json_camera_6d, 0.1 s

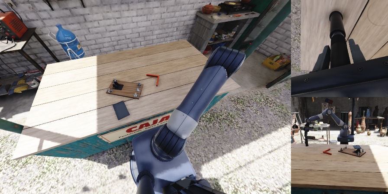R 514 -176 795, 13 39 91, -83 -47 32, 42. Base. Camera 1469, 0 -57 -82
{"arm": {"position": [0.514, -0.176, 0.795], "rotation": [-0.549, 0.795, -0.258, -0.825, -0.467, 0.318], "gripper": 0.042}, "base": [0.000, 0.000, 0.000]}

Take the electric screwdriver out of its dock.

{"arm": {"position": [0.513, -0.175, 0.795], "rotation": [-0.558, 0.767, -0.319, -0.825, -0.468, 0.316], "gripper": 0.042}, "base": [0.000, 0.000, 0.000]}
